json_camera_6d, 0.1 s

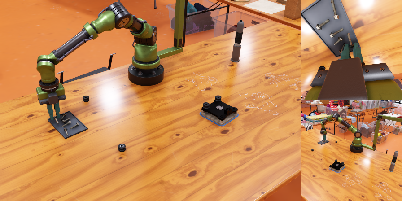R -372 56 1351, -2 84 55, -90 22 -37, 13. Camera 815, 1 -84 -54
{"arm": {"position": [-0.372, 0.056, 1.351], "rotation": [0.428, 0.502, -0.752, -0.904, 0.224, -0.365], "gripper": 0.013}}

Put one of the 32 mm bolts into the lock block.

{"arm": {"position": [-0.346, 0.050, 1.327], "rotation": [0.495, 0.527, -0.691, -0.868, 0.261, -0.423], "gripper": 0.000}}
